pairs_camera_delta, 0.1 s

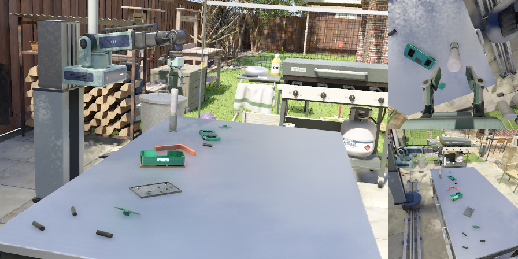R -95 -231 2330, -4 97 22, -74 -17 65, 56. Base. Camera 555, 5 -97 -23

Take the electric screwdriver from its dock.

position x=+0 y=+2 z=+1 rotation rx=-0.1 ry=+0.0 rz=+0.0
